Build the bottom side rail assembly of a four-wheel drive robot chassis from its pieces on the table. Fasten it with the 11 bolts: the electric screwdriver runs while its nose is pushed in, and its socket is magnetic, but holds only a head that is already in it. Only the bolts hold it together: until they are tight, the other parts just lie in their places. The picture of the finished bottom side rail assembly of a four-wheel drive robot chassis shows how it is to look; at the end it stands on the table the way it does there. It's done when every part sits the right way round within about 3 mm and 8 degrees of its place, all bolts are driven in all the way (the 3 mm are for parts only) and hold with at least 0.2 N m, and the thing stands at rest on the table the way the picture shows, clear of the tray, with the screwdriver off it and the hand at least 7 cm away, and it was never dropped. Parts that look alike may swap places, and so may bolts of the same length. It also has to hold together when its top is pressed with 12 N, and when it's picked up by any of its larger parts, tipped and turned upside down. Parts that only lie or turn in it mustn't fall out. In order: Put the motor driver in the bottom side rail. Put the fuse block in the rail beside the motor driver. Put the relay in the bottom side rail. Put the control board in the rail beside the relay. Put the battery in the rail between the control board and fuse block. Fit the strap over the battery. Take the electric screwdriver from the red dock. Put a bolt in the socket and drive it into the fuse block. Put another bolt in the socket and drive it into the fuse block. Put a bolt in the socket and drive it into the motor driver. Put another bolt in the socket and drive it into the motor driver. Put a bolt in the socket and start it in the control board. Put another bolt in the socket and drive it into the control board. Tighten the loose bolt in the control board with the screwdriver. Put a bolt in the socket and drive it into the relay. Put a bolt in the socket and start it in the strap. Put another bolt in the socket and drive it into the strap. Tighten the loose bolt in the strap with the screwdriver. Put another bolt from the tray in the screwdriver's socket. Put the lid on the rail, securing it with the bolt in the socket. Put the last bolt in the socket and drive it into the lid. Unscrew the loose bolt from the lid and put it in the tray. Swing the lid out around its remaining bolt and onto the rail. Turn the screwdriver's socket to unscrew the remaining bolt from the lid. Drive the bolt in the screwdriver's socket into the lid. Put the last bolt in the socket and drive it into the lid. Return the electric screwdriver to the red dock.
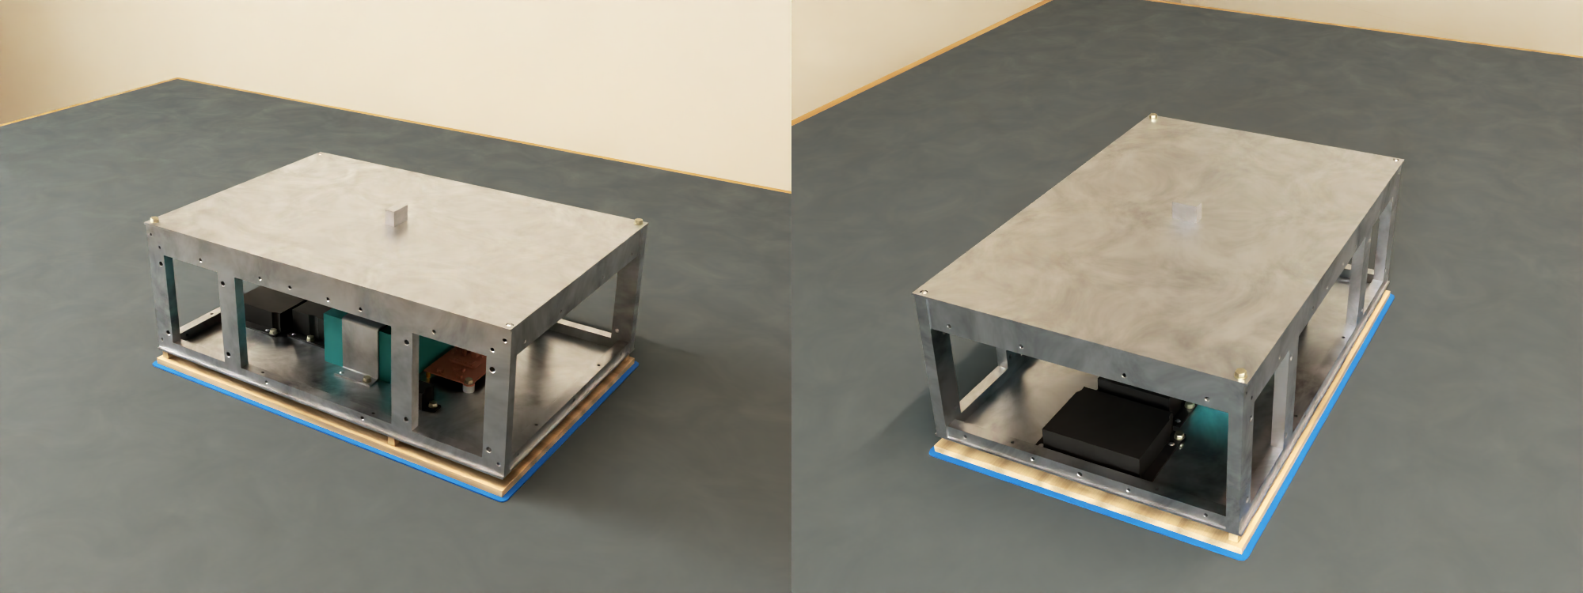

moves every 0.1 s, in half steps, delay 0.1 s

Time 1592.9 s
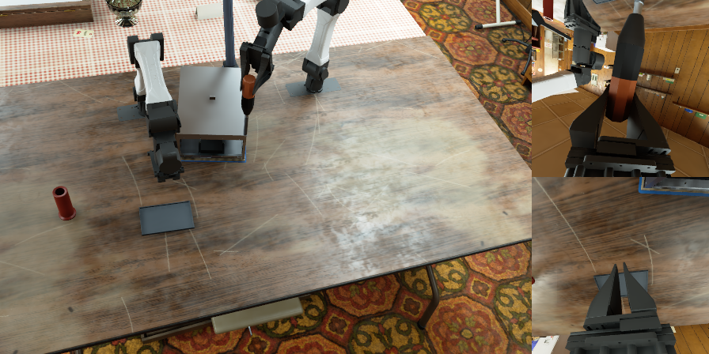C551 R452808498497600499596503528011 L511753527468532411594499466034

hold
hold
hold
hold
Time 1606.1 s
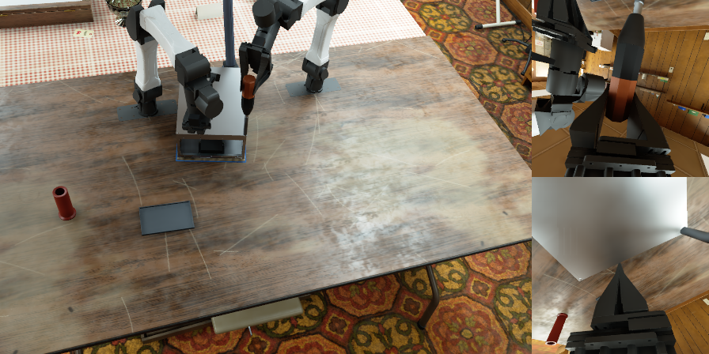C551 R482791528510599497598489481000 L511753527473532409596499471034

hold
hold
hold
hold
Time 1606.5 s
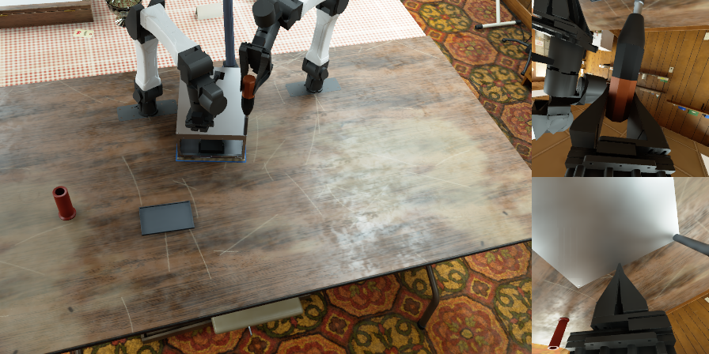C551 R484791530511599498597489479000 L511753527473532409596499471034

hold
hold
hold
hold
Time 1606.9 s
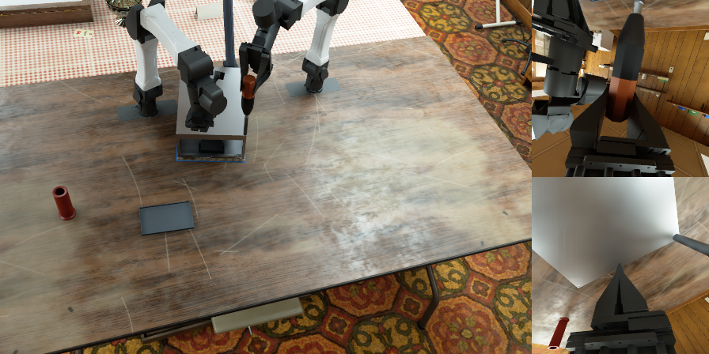C551 R484791530511599498597489479000 L511753527473532409596499471034

hold
hold
hold
hold
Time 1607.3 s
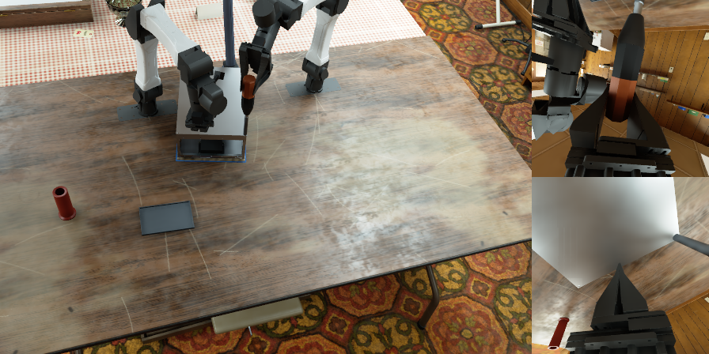C551 R484791530511599498597489479000 L511753527473532409596499471034

hold
hold
hold
hold
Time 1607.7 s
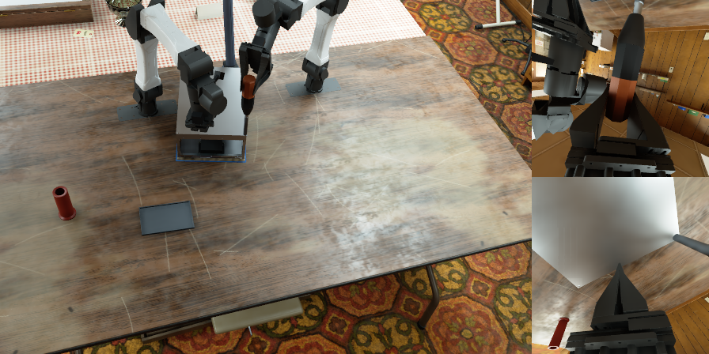C551 R484791530511599498597489479000 L511753527473532409596499471034

hold
hold
hold
hold
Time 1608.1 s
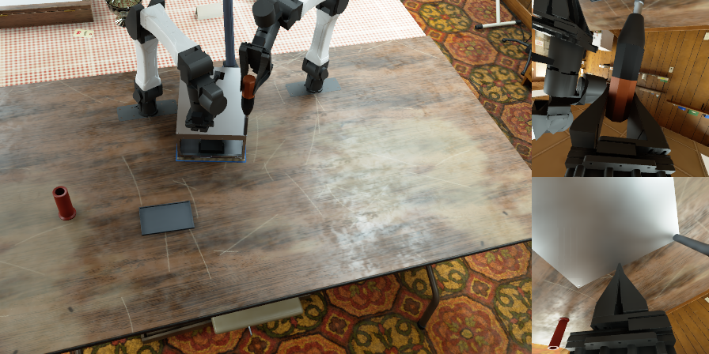C551 R484791530511599498597489479000 L511753527473532409596499471034

hold
hold
hold
hold
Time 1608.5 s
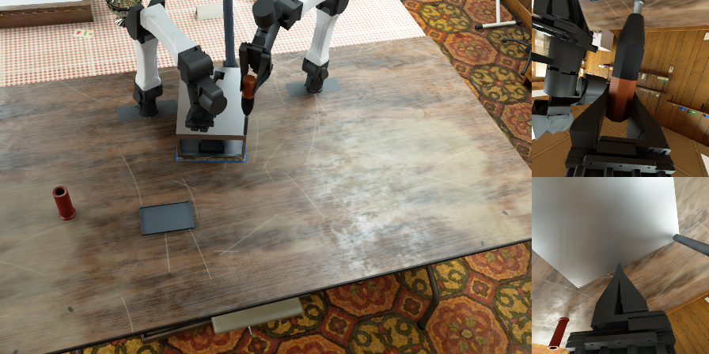C551 R484791530511599498597489479000 L511753527473532409596499471034

hold
hold
hold
hold
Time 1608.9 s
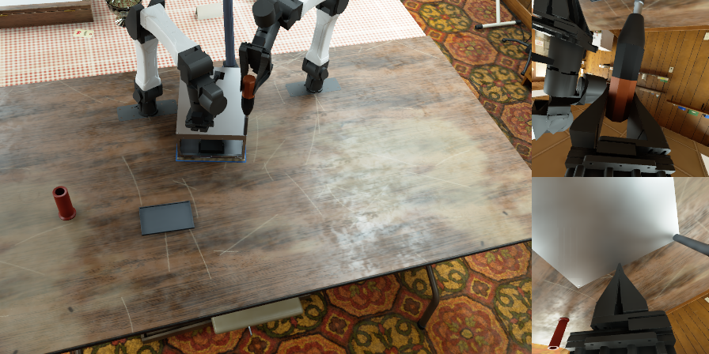C551 R484791530511599498597489479000 L511753527473532409596499471034

hold
hold
hold
hold
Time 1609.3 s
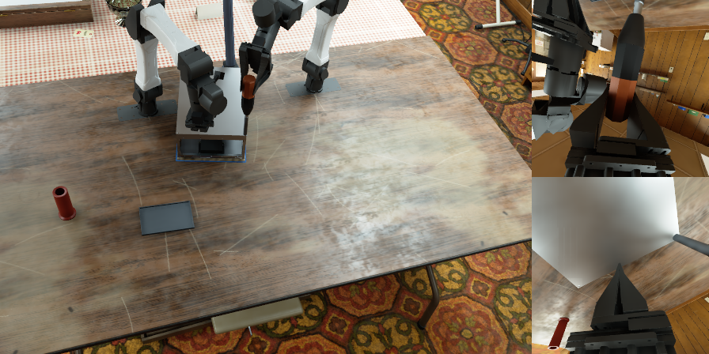C551 R484791530511599498597489479000 L511753527473532409596499471034

hold
hold
hold
hold
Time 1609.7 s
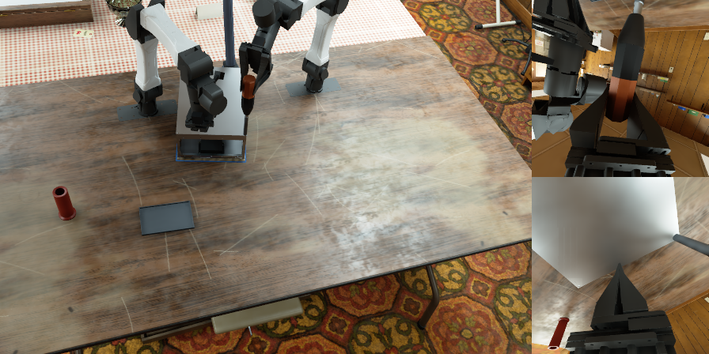C551 R484791530511599498597489479000 L511753527473532409596499471034

hold
hold
hold
hold
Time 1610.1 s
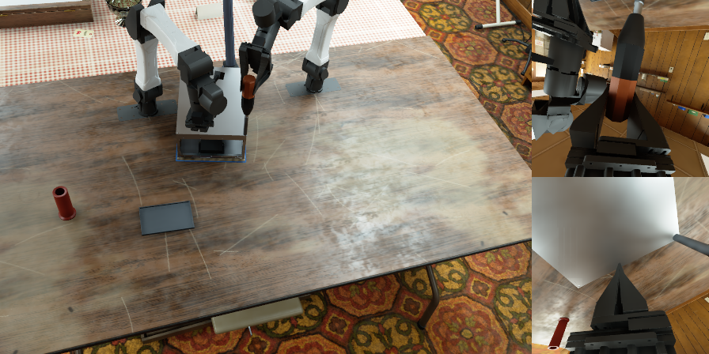C551 R483791530511599498597489479000 L511753527473532409596499471034

hold
hold
hold
hold
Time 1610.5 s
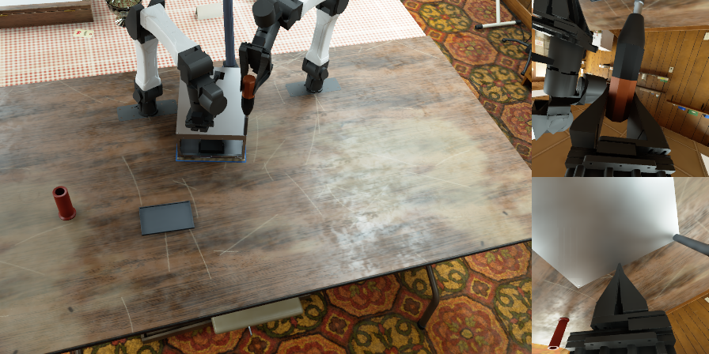C551 R483791530511599498597489479000 L511753527473532409596499471034

hold
hold
hold
hold
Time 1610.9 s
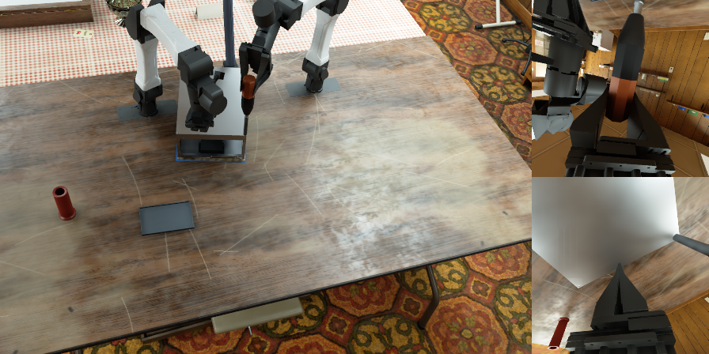C551 R483791530511599498597489479000 L511753527473532409596499471034

hold
hold
hold
hold
